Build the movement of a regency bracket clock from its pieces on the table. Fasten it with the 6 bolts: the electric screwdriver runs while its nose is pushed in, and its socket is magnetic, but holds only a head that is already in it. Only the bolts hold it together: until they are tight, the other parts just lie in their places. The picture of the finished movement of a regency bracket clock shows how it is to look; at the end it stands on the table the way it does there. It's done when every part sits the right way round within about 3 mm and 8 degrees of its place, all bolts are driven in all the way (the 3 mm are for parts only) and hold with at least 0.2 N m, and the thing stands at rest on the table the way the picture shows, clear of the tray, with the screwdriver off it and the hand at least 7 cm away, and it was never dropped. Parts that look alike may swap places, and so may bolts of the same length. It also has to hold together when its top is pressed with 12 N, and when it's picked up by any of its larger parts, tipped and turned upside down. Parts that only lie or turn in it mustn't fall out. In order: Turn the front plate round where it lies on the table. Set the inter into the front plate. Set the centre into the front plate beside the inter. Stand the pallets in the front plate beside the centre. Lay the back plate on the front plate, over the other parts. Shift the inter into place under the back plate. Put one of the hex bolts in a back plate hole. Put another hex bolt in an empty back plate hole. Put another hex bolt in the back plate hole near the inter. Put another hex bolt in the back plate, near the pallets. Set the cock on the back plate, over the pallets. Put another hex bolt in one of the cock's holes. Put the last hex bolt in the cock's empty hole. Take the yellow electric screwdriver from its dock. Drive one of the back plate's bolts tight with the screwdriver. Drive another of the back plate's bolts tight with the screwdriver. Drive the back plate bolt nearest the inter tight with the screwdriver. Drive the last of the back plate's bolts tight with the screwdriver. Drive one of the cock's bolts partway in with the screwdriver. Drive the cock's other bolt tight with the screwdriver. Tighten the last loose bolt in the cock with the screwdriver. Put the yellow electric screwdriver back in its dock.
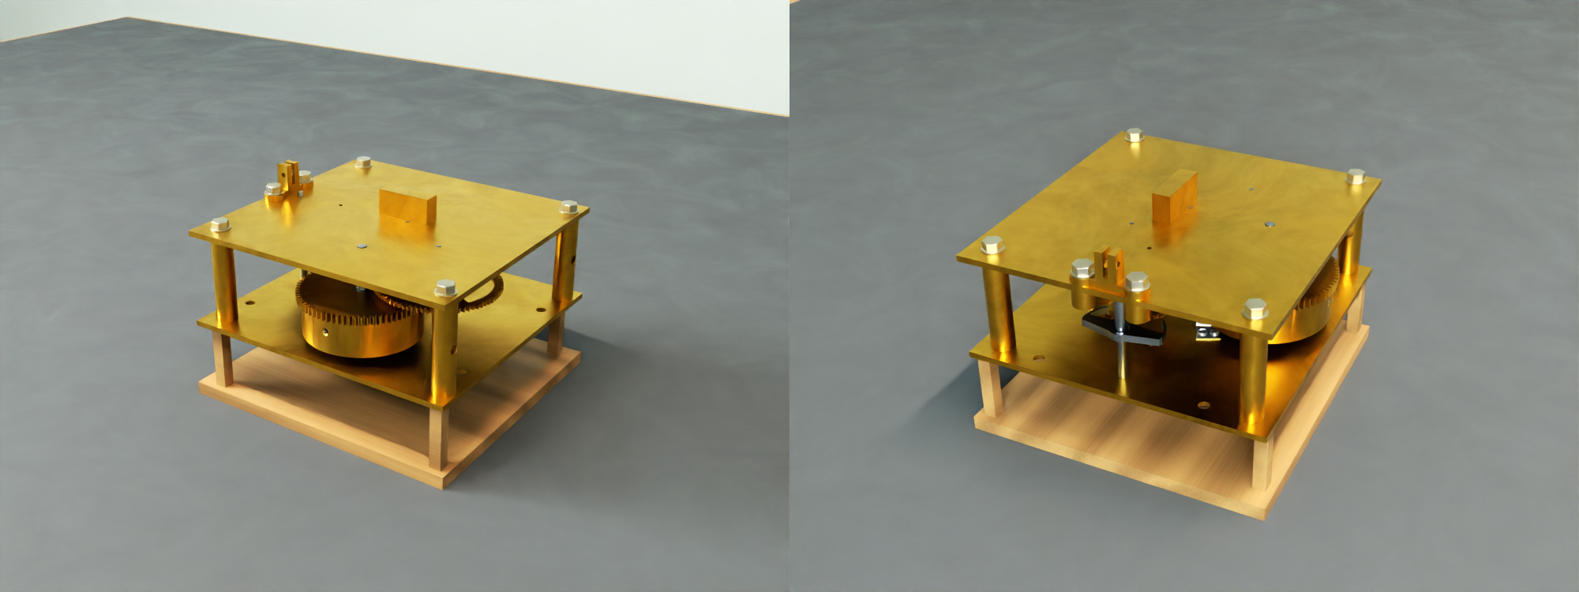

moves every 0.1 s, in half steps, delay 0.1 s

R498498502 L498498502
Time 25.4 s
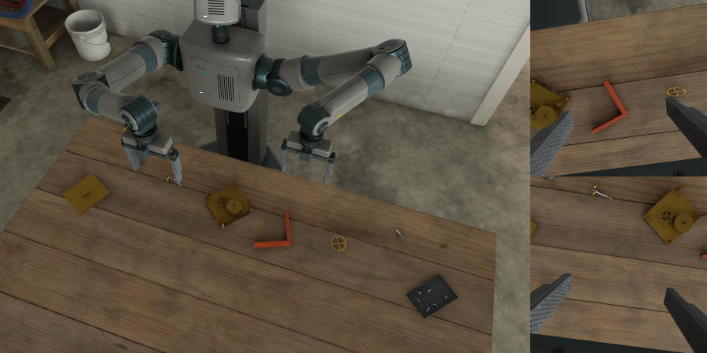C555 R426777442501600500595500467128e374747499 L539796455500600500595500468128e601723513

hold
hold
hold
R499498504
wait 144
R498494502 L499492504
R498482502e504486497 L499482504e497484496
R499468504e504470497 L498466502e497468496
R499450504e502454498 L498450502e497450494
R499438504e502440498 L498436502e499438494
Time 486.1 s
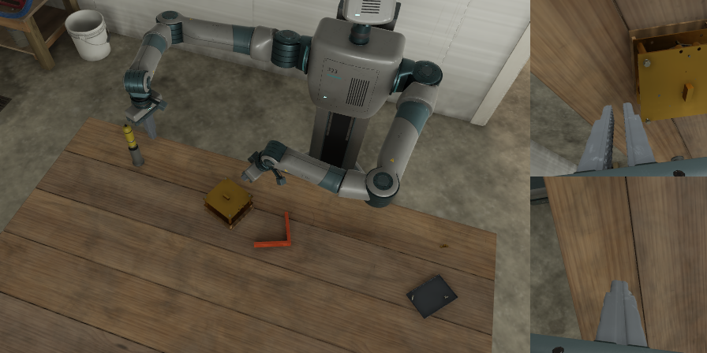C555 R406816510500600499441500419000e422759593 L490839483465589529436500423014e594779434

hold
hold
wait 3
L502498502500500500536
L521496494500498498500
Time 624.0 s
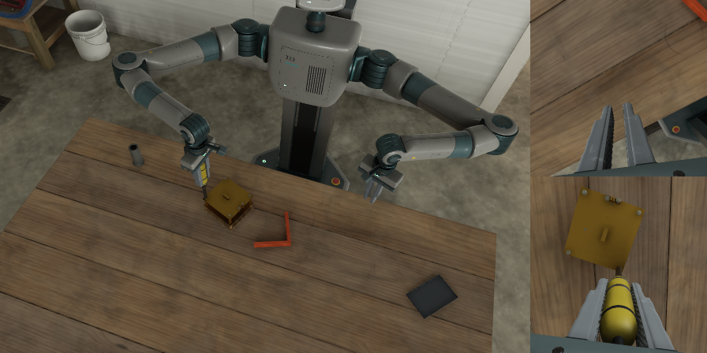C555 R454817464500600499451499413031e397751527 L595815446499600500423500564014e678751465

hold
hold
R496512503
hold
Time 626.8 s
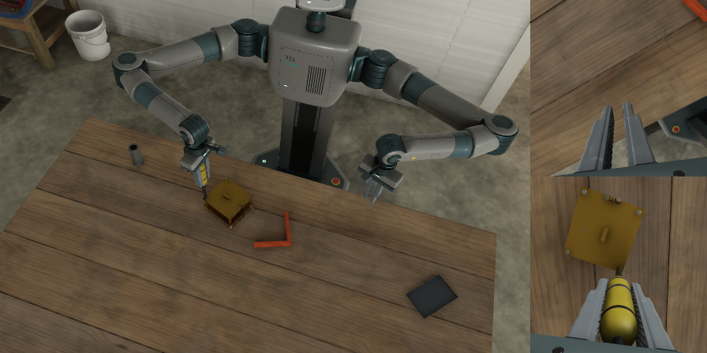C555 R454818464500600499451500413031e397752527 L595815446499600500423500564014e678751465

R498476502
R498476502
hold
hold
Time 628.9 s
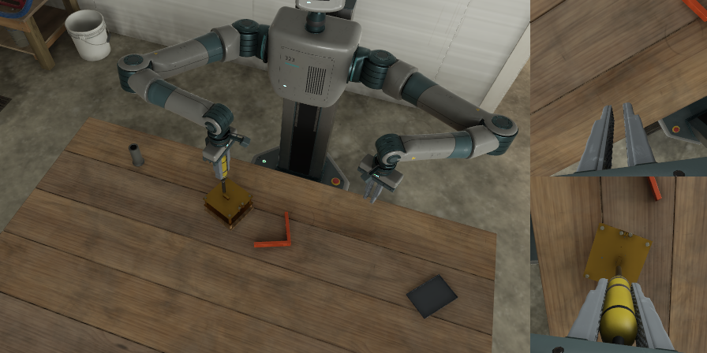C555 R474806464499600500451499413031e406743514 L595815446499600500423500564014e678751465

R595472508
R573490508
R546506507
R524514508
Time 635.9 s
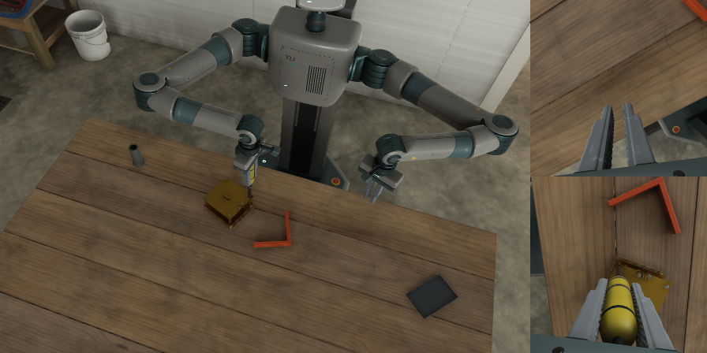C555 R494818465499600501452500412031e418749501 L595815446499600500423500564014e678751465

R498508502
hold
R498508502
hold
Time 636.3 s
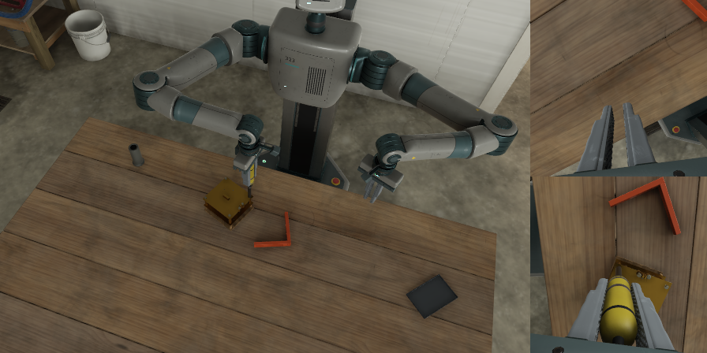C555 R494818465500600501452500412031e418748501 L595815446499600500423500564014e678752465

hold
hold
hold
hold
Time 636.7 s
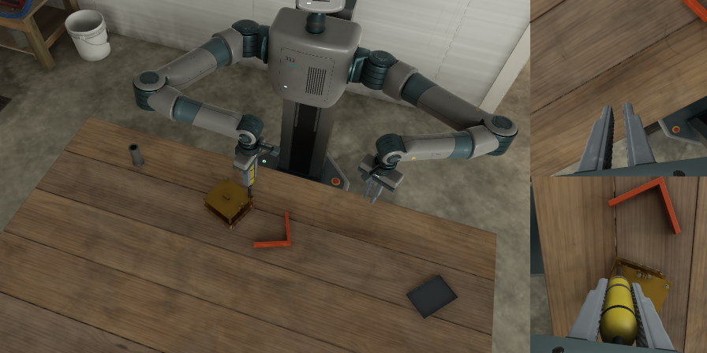C555 R494818465499600501452500412031e418748501 L595815446499600500423500564014e678752465

hold
R498500502
R498488500
R498478500
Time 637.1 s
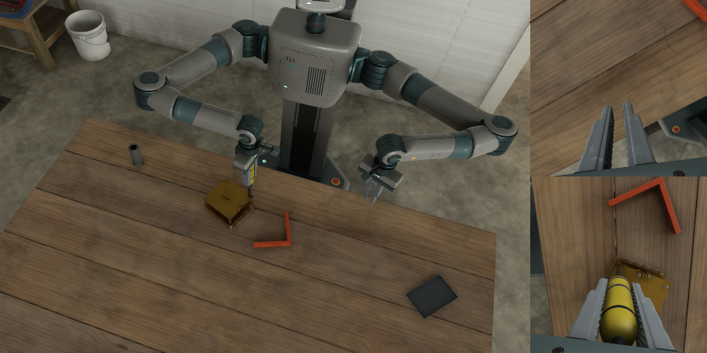C555 R494818465499600501452500412031e418748501 L595815446499600500423500564014e678752465

R498472500
R498472500
hold
R498488502
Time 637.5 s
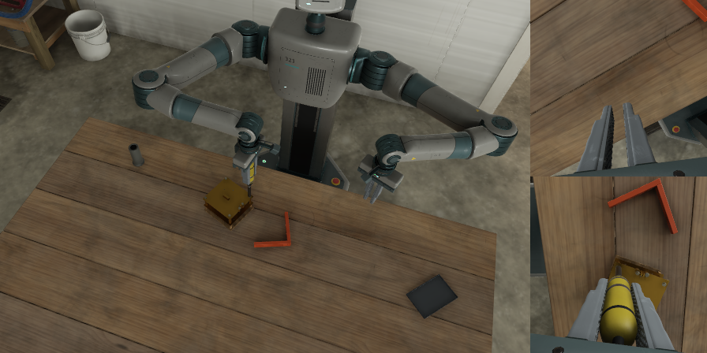C555 R494814465499600501452500412031e418746501 L595815446499600500423499564014e678752465

hold
hold
hold
hold
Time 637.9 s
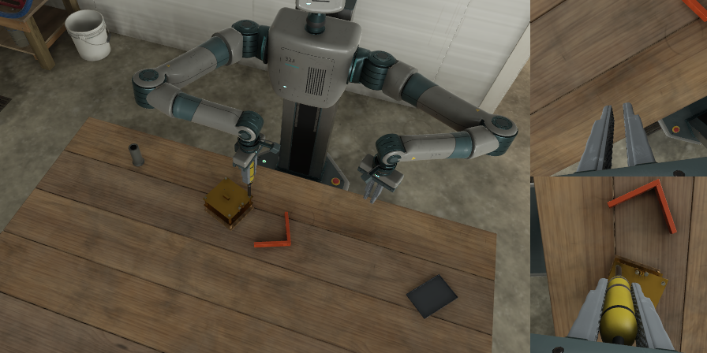C555 R494814464499600501452500412031e418745501 L595815446499600500423500564014e678752465

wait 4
R493494507
R485490517
R468480533
R445468554
R430462567
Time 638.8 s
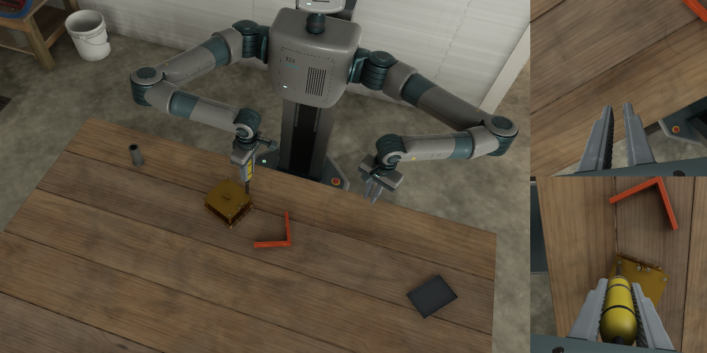C555 R491812467499600500452500412031e417745503 L595815446499600500423499564014e678752465

R419462575500502500500
R422466570
R433468562e446486576
R447472551
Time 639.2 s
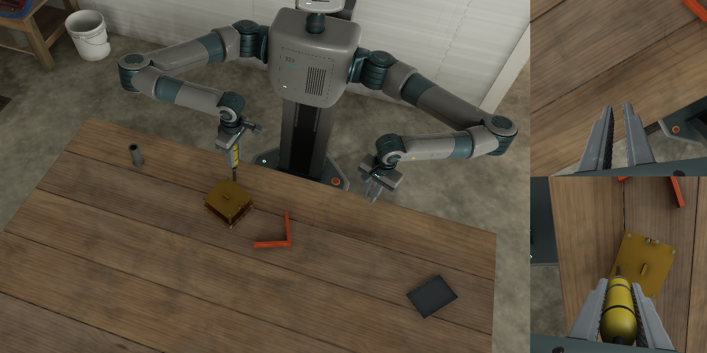C555 R479807478500600500451499413031e406743515 L595815446499600500423499564014e678752465

R459478539
R471484528
hold
hold
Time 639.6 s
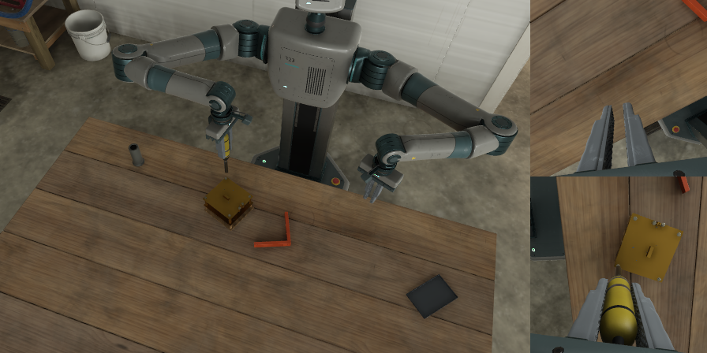C555 R473804484499600500451500413031e400741525 L595815446499600500423499564014e678752465

hold
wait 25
R498498502
R498512502
R496528503
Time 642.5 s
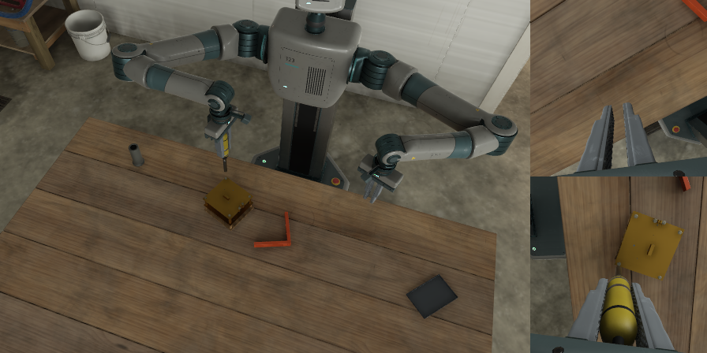C555 R472803484499600500451500413031e399741526 L595815446499600500423500564014e678752465

R494542503
R494548503
R496544503
R499538504
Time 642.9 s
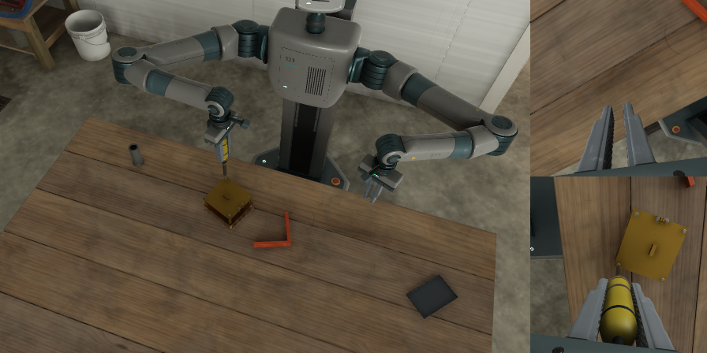C555 R471810484499600500451500413031e399745526 L595815446499600500423500564014e678752465

R500524502
R501514504
R500506502
R500504502
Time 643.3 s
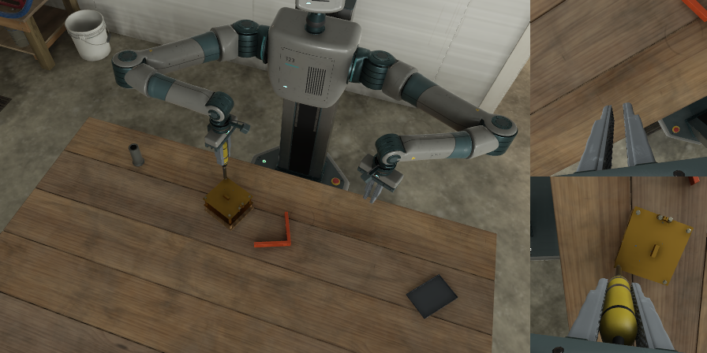C555 R471815484499600500451500413031e398748525 L595815446499600500423500564014e678752465

R500504502
R500508502
R500510502
R500512500
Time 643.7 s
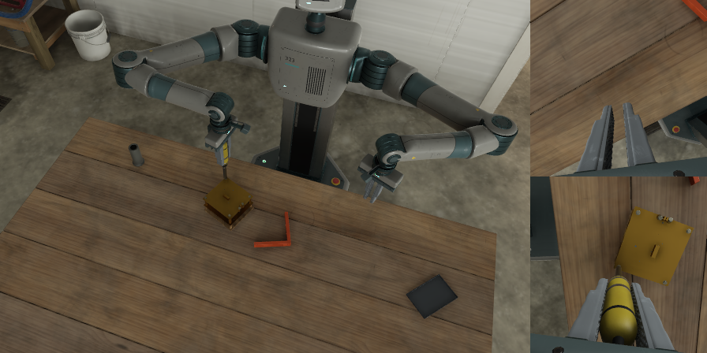C555 R471815484499600500451500413031e398749525 L595815446499600500423500564014e678752465

R500512500
R500514500e500504500
hold
R499512504
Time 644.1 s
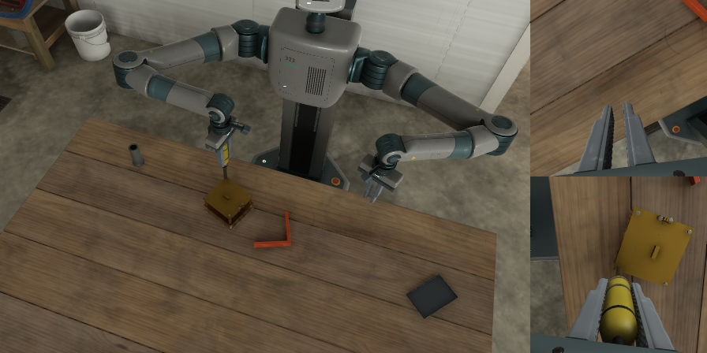C555 R472816484499600500451500413030e398749525 L595815446499600500423500564014e678752465

R498508502
R498508502
hold
hold
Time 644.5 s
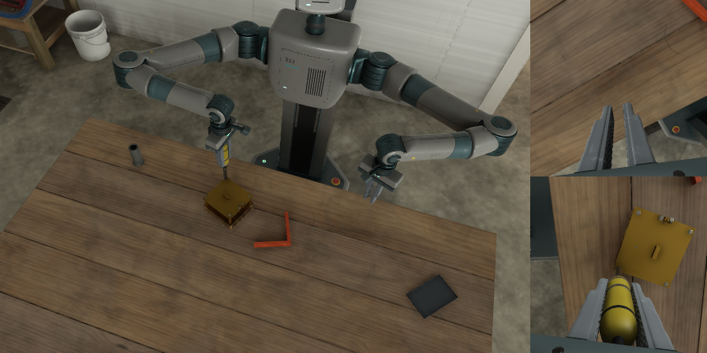C555 R472817484499600500451500413031e398749525 L595815446499600500423500564014e678753465

R499508504
R499510504
hold
R497510505
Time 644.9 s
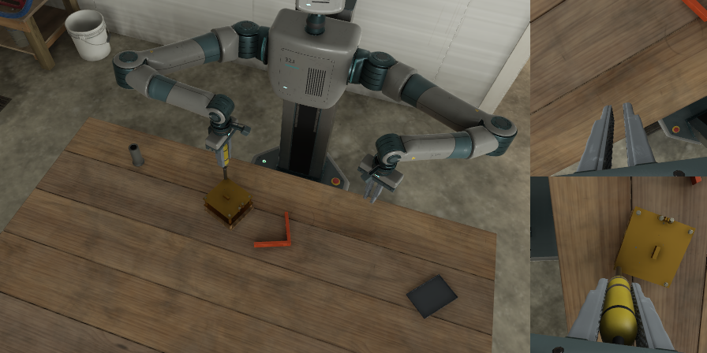C555 R472817484499600500451500413031e398749525 L595815446499600500423500564014e678753465

hold
R496510503
R498510502
R498510502
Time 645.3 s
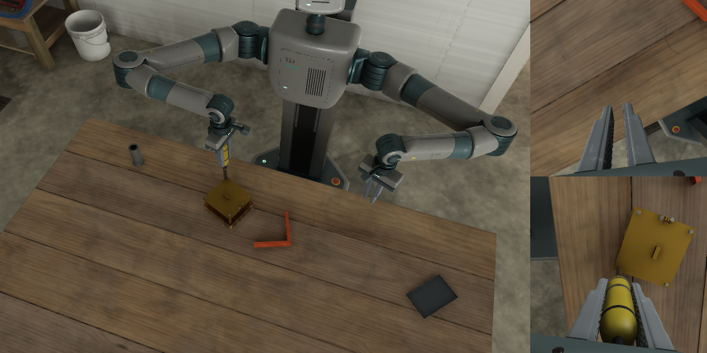C555 R472817484500600500451500413031e398749526 L595815446499600500423500564014e678753465

hold
R499510504
hold
R499510504
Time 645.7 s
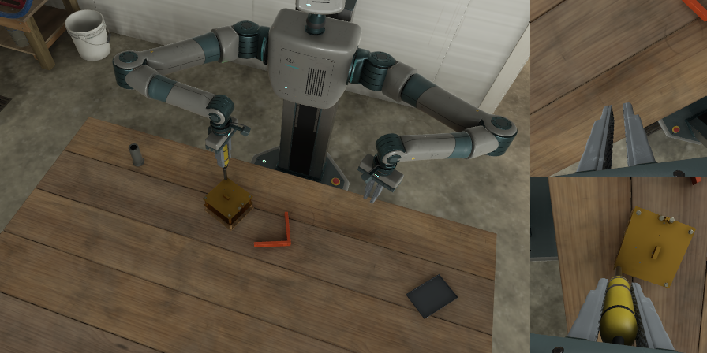C555 R472817484499600500451500413031e398750525 L595815446499600500423500564014e678753465

R498510502
hold
R498510502
R496510503
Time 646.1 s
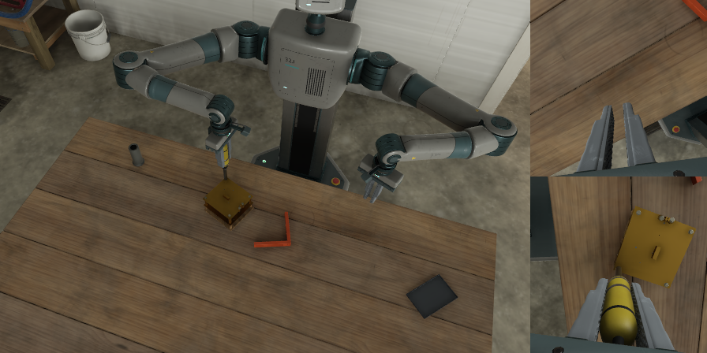C555 R472818484499600500451500413031e398750525 L595815446499600500423500564014e678753464

R496512503
hold
hold
hold
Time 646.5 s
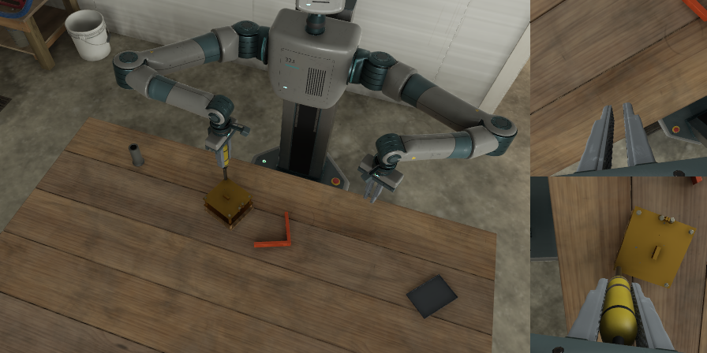C555 R472818484500600500451500413031e398750525 L595815446499600500423500564014e678753465

hold
hold
hold
hold
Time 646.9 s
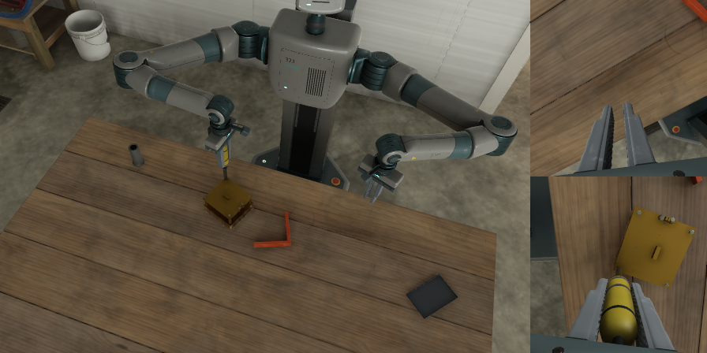C555 R472818484500600500451500413031e398750525 L595815446499600500423500564014e678753464

hold
R498508502
R497496505
R497484505
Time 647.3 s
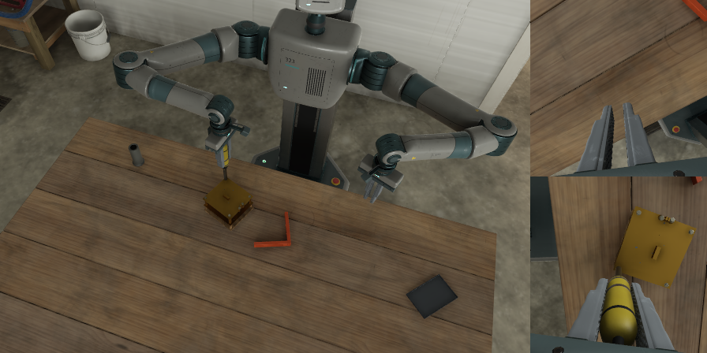C555 R472818484500600500451500413031e398750525 L595815446499600500423500564014e678753464

R497474505
R496472503
hold
hold
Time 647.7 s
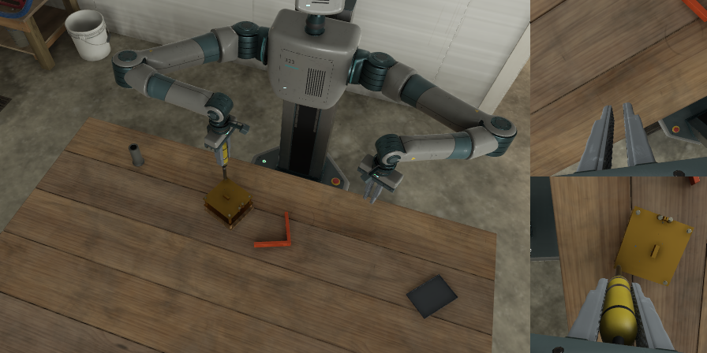C555 R471815484500600500451500413031e398749526 L595815446499600500423500564014e678753465

hold
R500496502
hold
hold
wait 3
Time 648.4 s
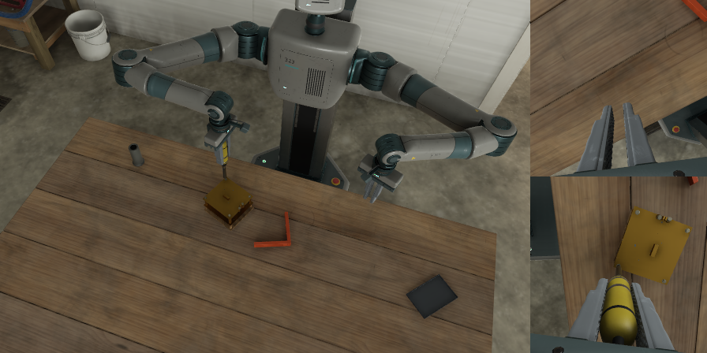C555 R471814484499600500451500413031e398748526 L595815446499600500423500564014e678753465

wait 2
R502492489
R504486471
R507476444
R510466418
R513456400
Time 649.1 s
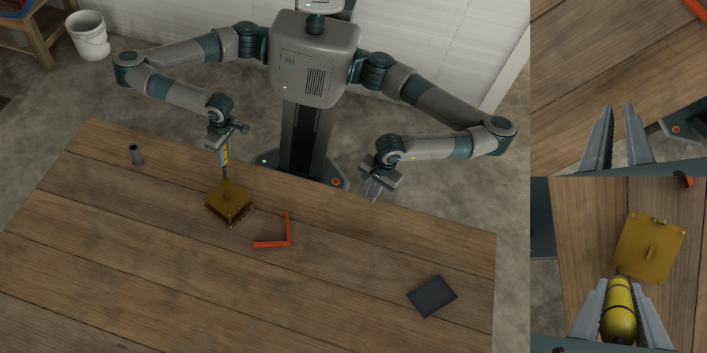C555 R472812480499600501451500413031e400747524 L595815446499600500423500564014e678753465

R517448391e551472437
R519448388
R519450390
R517462399
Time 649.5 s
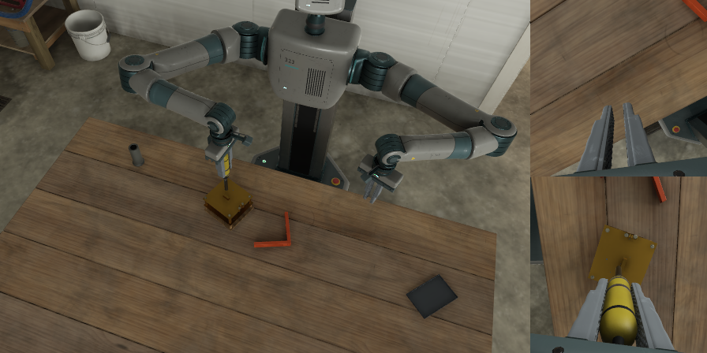C555 R474806463500600501451501413031e407743514 L595815446499600500423500564014e678753465

R513476412
R510494435
R504510458
R500514480
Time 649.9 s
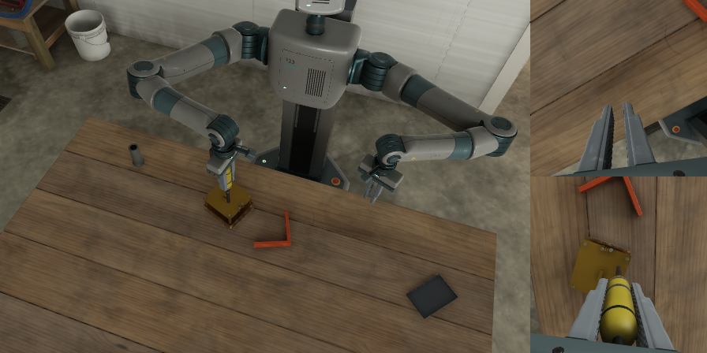C555 R477801448499600501451501413031e415742505 L595815446499600500423500564014e678753465

R499510494498498498500
hold
hold
R500498502500500500500
